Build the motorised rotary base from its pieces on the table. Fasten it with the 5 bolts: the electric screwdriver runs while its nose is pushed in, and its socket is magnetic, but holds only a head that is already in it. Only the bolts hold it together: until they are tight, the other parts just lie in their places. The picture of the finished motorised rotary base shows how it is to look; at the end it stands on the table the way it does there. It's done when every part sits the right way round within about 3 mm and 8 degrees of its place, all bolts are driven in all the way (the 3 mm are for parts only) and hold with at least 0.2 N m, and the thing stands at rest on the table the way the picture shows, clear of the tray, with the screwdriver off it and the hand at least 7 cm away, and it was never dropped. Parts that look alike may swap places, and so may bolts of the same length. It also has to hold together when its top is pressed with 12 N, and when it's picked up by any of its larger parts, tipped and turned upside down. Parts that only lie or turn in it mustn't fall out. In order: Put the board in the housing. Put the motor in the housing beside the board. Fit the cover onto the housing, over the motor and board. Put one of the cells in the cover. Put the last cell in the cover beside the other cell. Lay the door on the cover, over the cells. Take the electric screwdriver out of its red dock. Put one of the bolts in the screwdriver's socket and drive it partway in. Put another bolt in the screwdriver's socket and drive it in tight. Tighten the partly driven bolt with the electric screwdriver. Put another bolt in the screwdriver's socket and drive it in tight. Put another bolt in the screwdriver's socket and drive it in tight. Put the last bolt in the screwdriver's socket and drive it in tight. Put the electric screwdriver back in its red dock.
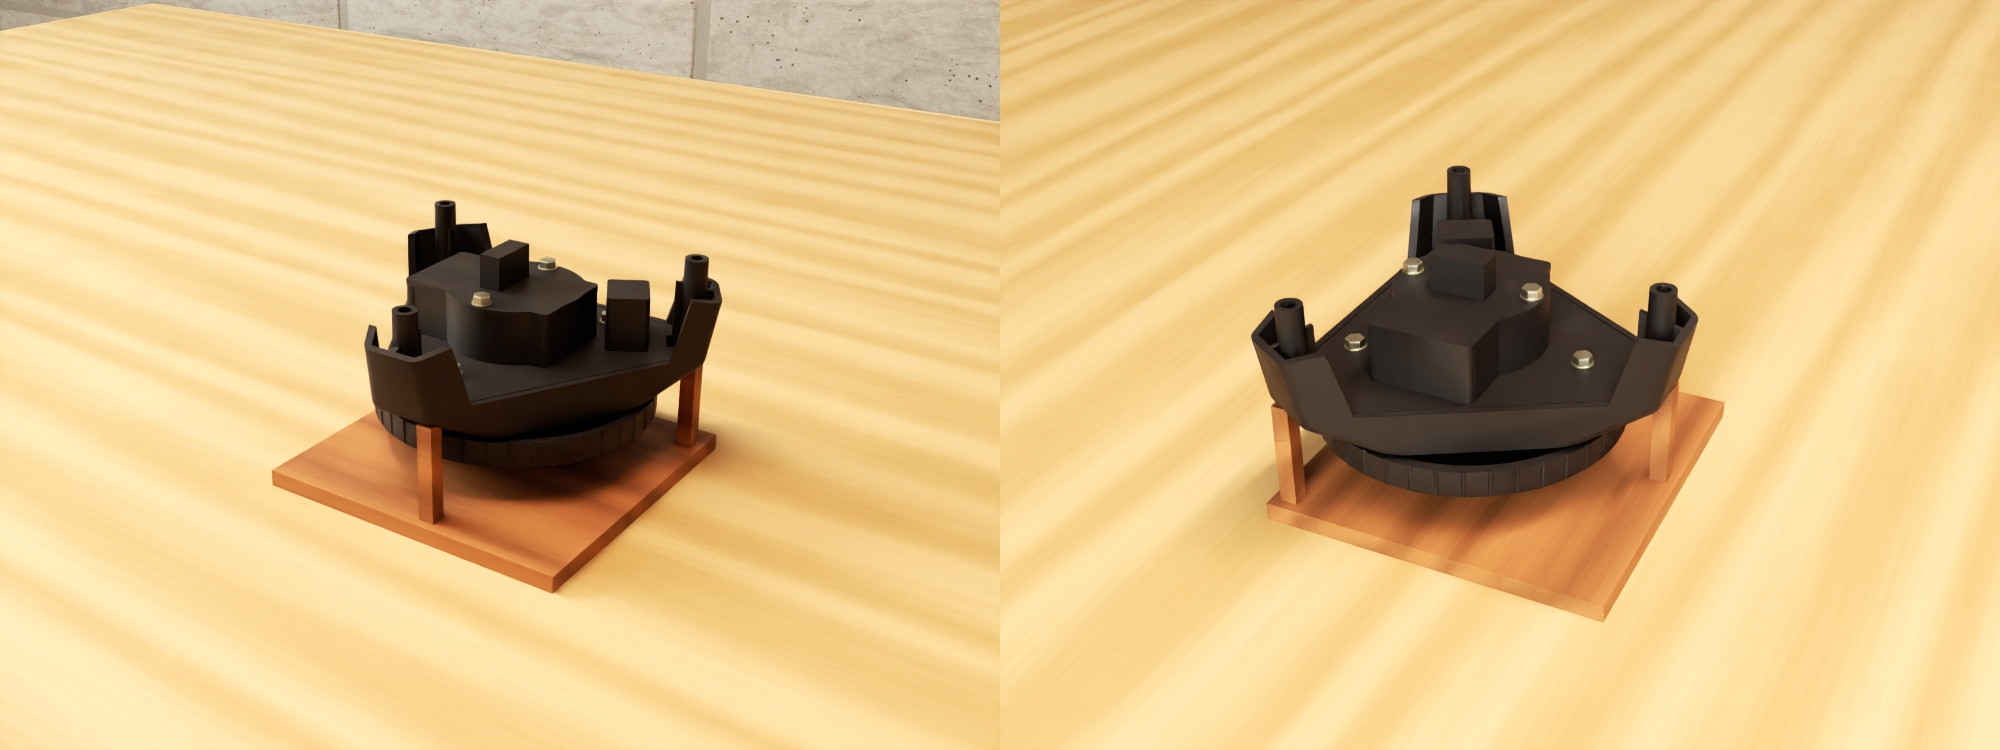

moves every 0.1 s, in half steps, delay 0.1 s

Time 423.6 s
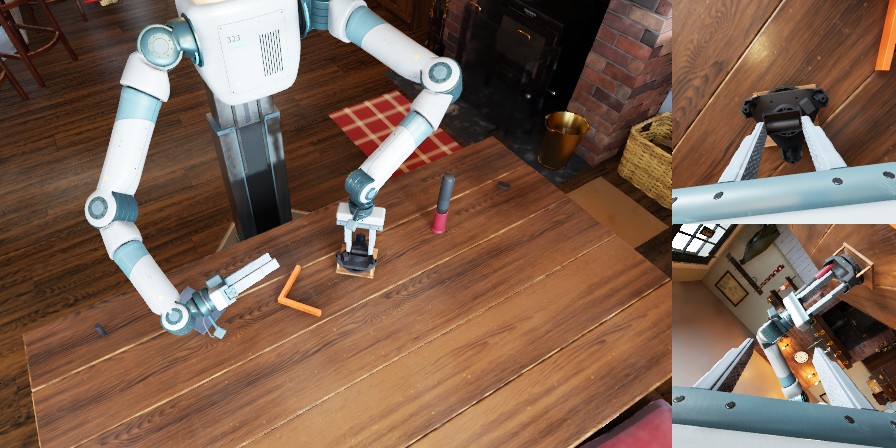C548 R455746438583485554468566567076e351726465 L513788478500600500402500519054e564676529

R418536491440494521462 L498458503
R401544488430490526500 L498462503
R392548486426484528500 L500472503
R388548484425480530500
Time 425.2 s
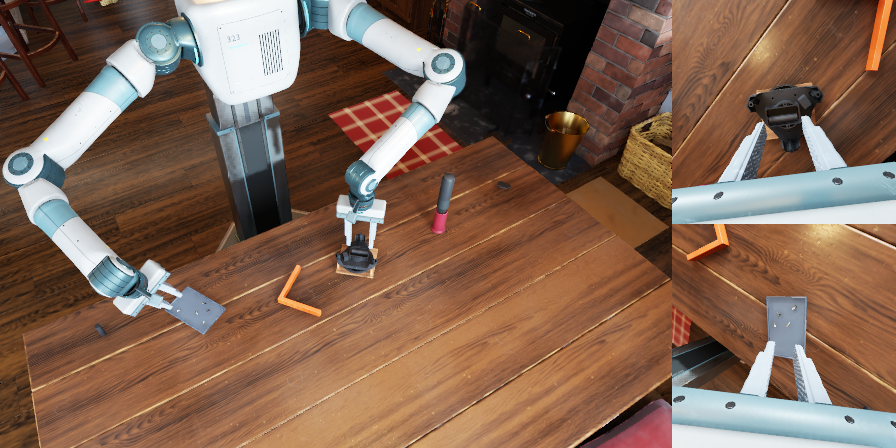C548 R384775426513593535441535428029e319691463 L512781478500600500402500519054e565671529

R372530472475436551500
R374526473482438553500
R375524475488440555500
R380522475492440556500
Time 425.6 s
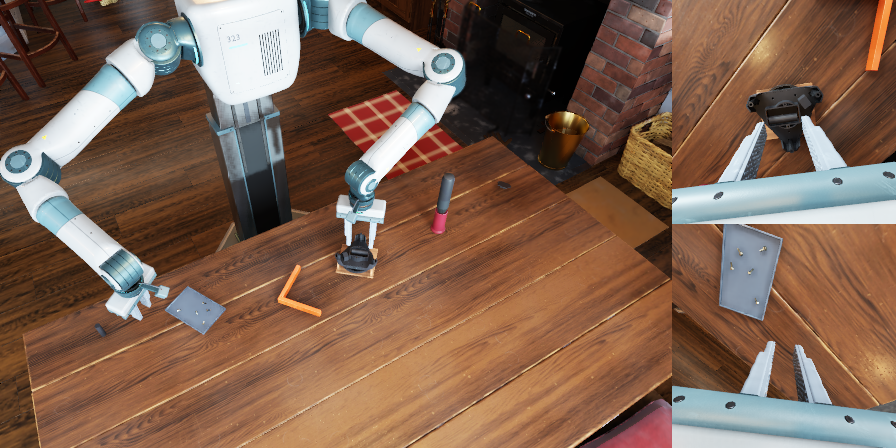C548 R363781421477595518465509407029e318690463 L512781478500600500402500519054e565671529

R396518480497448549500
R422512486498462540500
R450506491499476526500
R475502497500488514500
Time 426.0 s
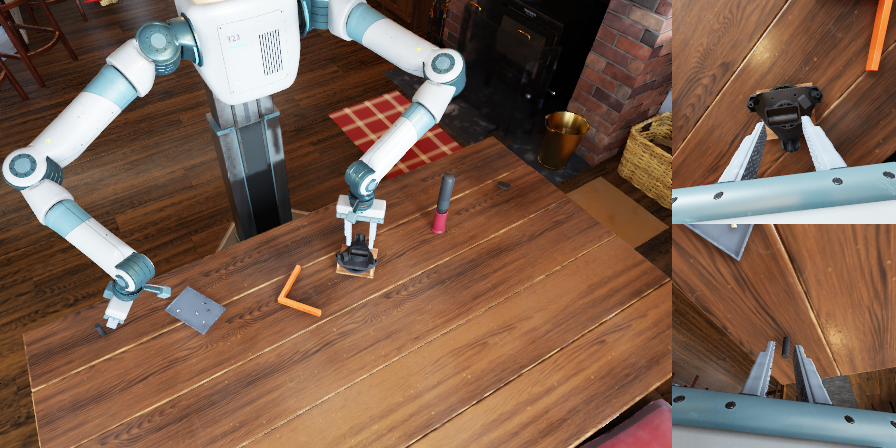C548 R345784418448585504493501400029e319691463 L512781478500600500402500519054e565671529

hold
hold
hold
hold
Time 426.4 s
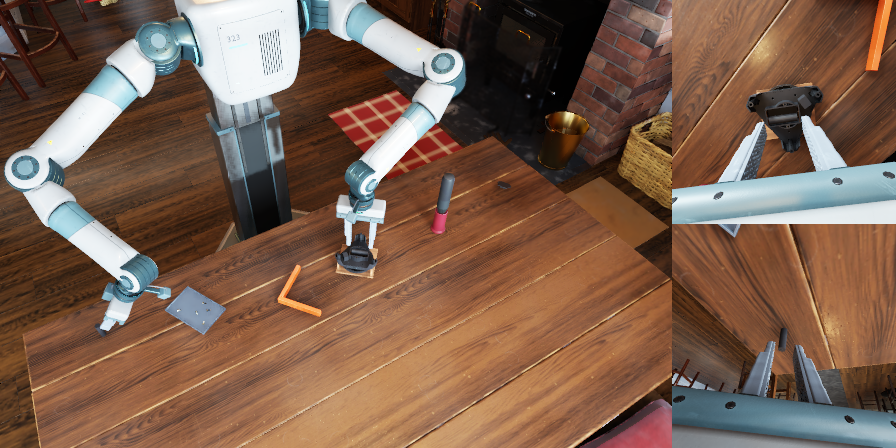C548 R342785417443582501498500400029e319692463 L512781478500600500402500519054e565671529

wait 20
R499498502
R498500503
R495504504
R492506504
R492508504
R492508504
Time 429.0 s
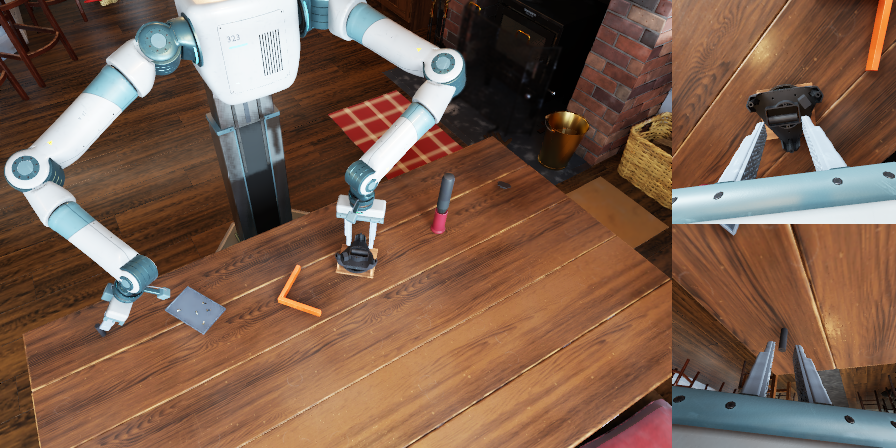C548 R341786417443582501498500400029e319692463 L512781478500600500402500519054e565671529

R492508504500498500500
R490508503
R490508503
R492508504
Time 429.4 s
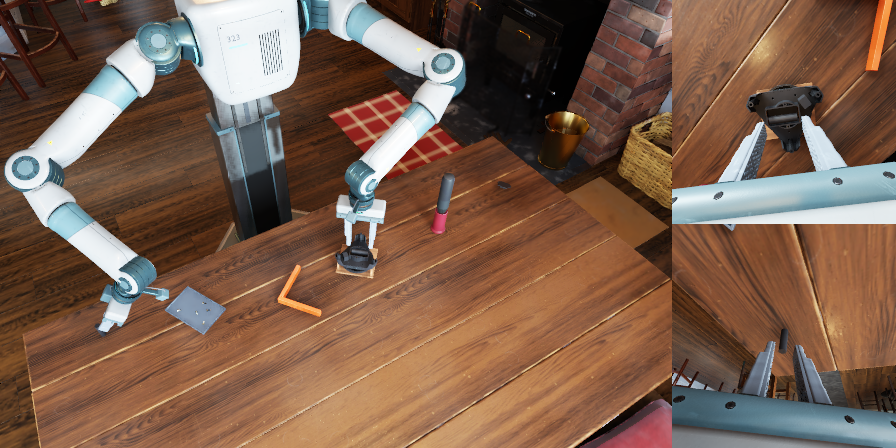C548 R340787417443582501499500400029e319693463 L512781478500600500402500519054e565671529

R493510503
R493510503
R493510503
R490510503
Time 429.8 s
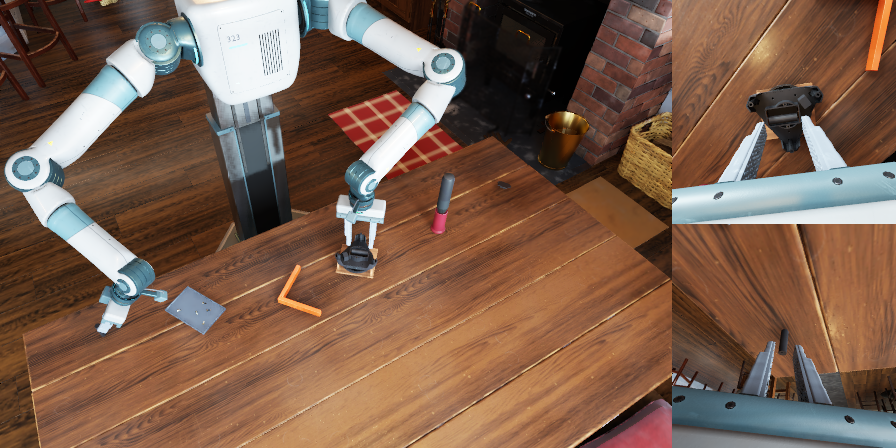C548 R338789417443582501499501400029e319693464 L512781478500600500402500519054e565671529

R490508503
R490508503
R492508501
R492510501
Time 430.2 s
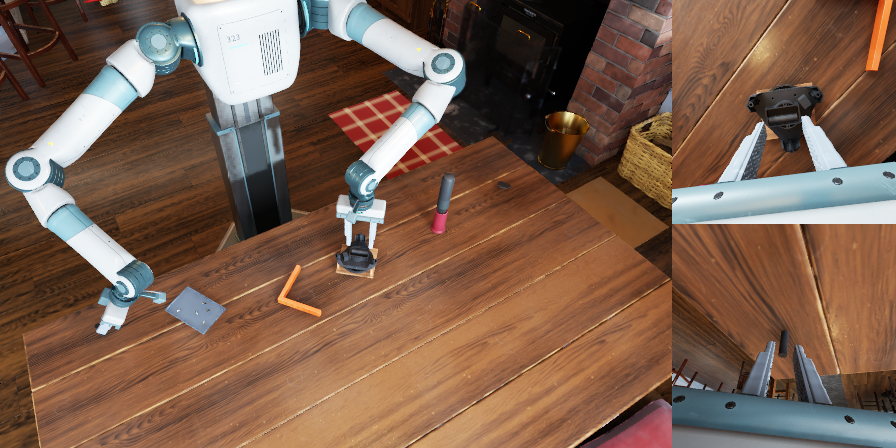C548 R336791417443582501499501400029e318693464 L512781478500600500402500519054e565671529

R493510503
R493510503
R492510504
R492510504
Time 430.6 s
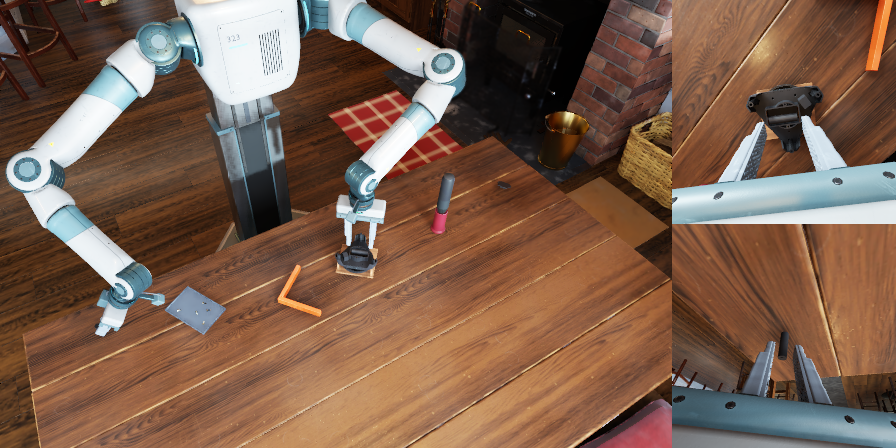C548 R335793417443582501499501400029e318694464 L512781478500600500402500519054e565671529

R492510501
R492510501
R492508501
R493508503
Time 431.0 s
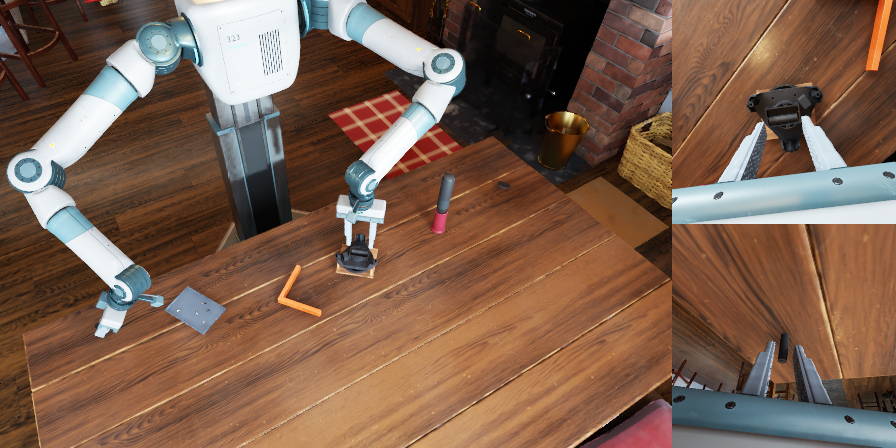C548 R334795417443582501499501400029e318695465 L512781478500600500402500519054e565671529

R493508503
R493510503
R492510501
R493508503
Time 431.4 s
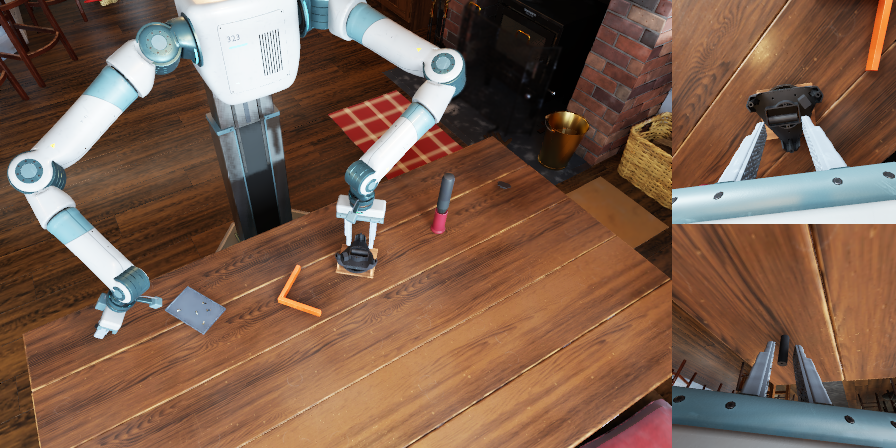C548 R332797417443582501499501400029e318695465 L512781478500600500402500519054e565671529

R493506503
hold
R498500503
hold
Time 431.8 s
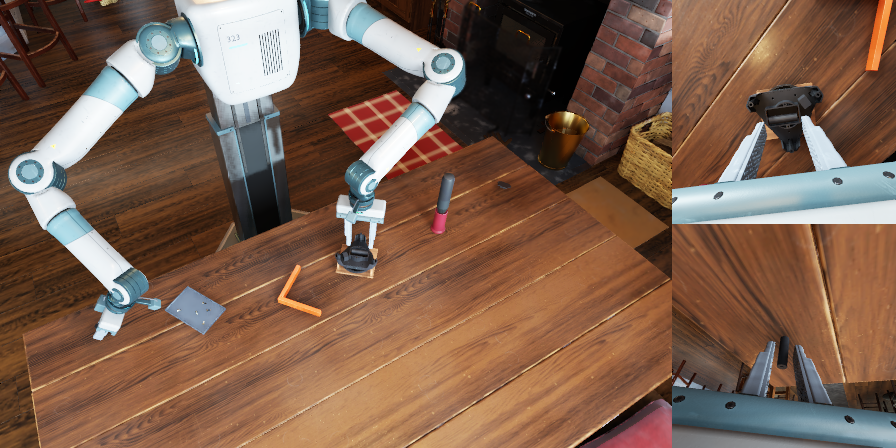C548 R331799417443582501499500400029e318696465 L512781478500600500402500519054e565671529

hold
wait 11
R500498503499500502472
hold
hold
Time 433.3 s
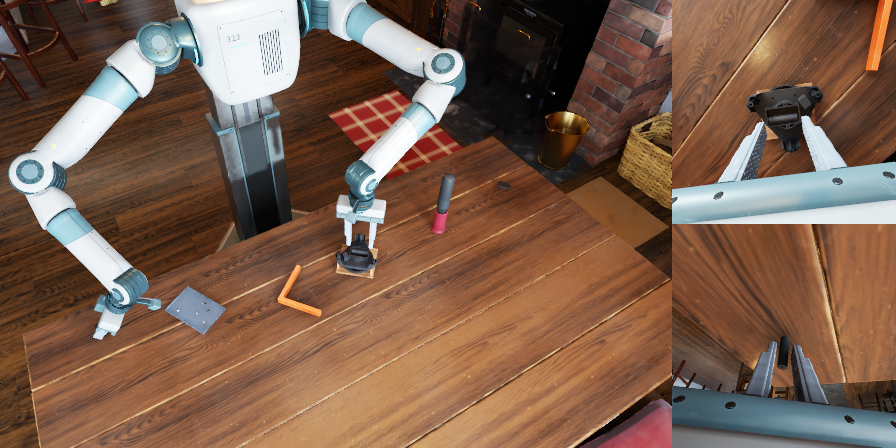C548 R331799417442582501499500400014e318696465 L512781478500600500402500519054e565671529

R500498503500500500500
hold
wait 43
R500496503 L499498502500502500508
R500492503 L496496499499508502500
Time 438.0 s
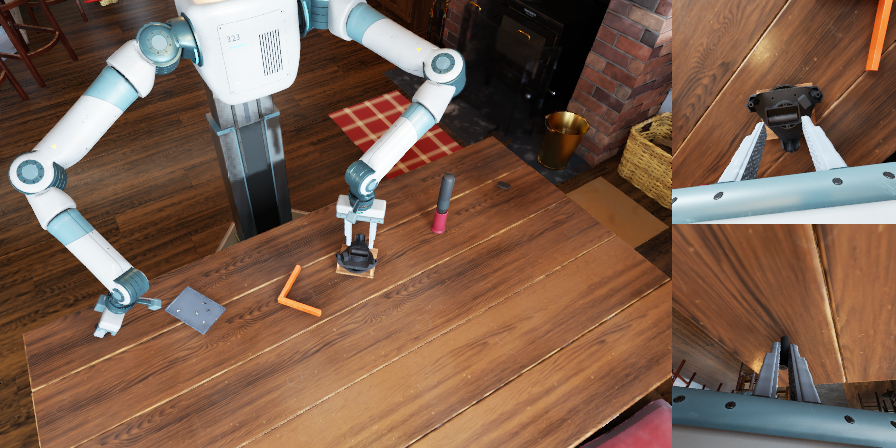C548 R331799417442582501499500400013e318696465 L512781478500600500402500519057e565671529

R502486501500502500500 L490492497494516505500
R508474503500504497500 L476484493487532511500
R521464508499510494500 L464476489480550515500
R546454515497522488500 L456470483471562516500e518492520
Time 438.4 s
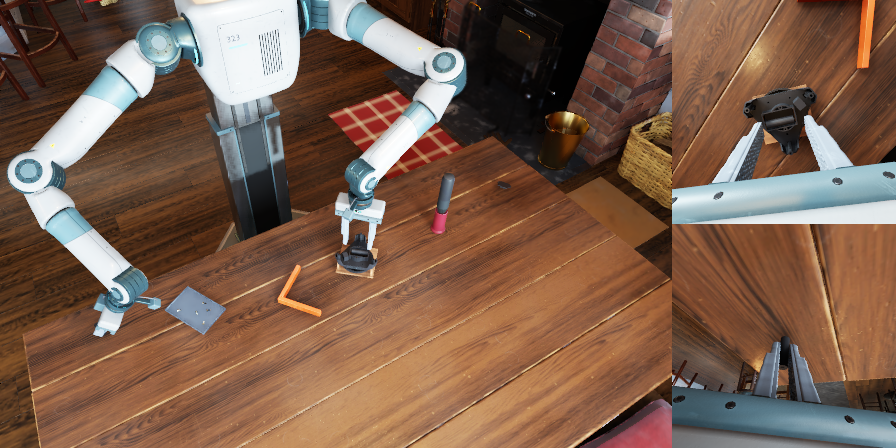C548 R332797418443582501498500400013e318695465 L510780477496600497405497530062e566671530

R571452521496534482500 L450468481467570516500
R592450526496546478500 L446464479461574514500
R607452530497554476500 L444462479457576511500
R616454534500560476500 L445462480457574509500
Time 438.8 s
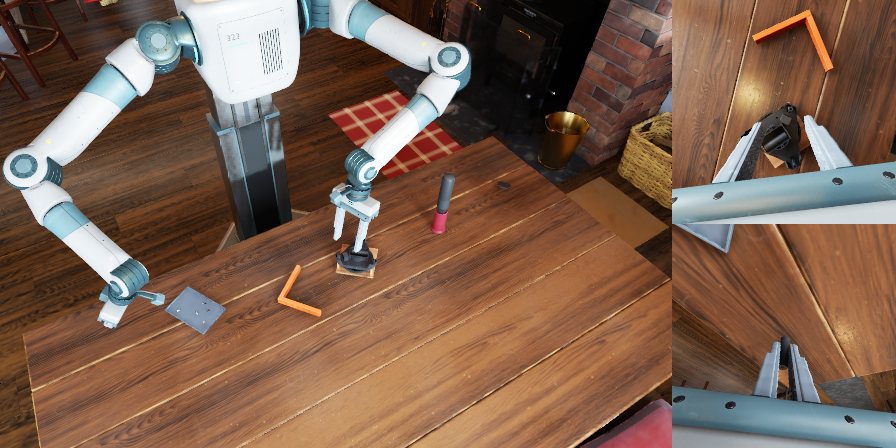C548 R343790421452587509479499402013e318692465 L502775473484597482424499565062e569669534

R624458537503564475500 L445462480454572506500
R630464539506566477500 L447462482453570503500e513498517
R634468540510570480500 L446462483450568501500
R637472542513572482500 L444460482445568498500
